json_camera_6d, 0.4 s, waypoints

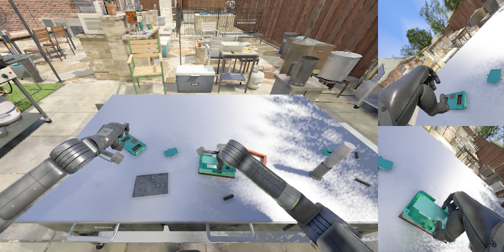R 137 166 646, 0 76 65, 14 -65 75, 20, tips 17 22 107, 17 70 108, 6 45 65, -10 43 57, -22 41 52. L -265 55 581, -1 36 93, -20 91 -35, 17, tips 17 -24 106, 17 -70 108, 6 -43 74, -10 -40 66, -22 -39 60. Base. Head 0 37. Camera 609, 0 -76 -65
{"right": {"position": [0.137, 0.166, 0.646], "rotation": [-0.991, -0.089, 0.102, 0.135, -0.647, 0.750], "gripper": 0.020, "thumb": [0.017, 0.022, 0.107], "index": [0.017, 0.070, 0.108], "middle": [0.006, 0.045, 0.065], "ring": [-0.010, 0.043, 0.057], "little": [-0.022, 0.041, 0.052]}, "left": {"position": [-0.265, 0.055, 0.581], "rotation": [0.979, 0.193, -0.069, -0.205, 0.913, -0.353], "gripper": 0.017, "thumb": [0.017, -0.024, 0.106], "index": [0.017, -0.070, 0.108], "middle": [0.006, -0.043, 0.074], "ring": [-0.010, -0.040, 0.066], "little": [-0.022, -0.039, 0.060]}, "base": [0.000, 0.000, 0.000], "head": [0.000, 0.654]}

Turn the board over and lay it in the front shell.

{"right": {"position": [0.137, 0.173, 0.657], "rotation": [-0.988, -0.035, 0.149, 0.136, -0.649, 0.748], "gripper": 0.005, "thumb": [0.017, 0.025, 0.106], "index": [0.018, 0.065, 0.107], "middle": [0.006, 0.045, 0.065], "ring": [-0.010, 0.043, 0.057], "little": [-0.021, 0.040, 0.053]}, "left": {"position": [-0.265, 0.055, 0.581], "rotation": [0.979, 0.193, -0.069, -0.205, 0.913, -0.353], "gripper": 0.018, "thumb": [0.017, -0.024, 0.106], "index": [0.016, -0.070, 0.108], "middle": [0.006, -0.043, 0.074], "ring": [-0.010, -0.040, 0.066], "little": [-0.022, -0.039, 0.060]}, "base": [0.000, 0.000, 0.000], "head": [0.001, 0.654]}
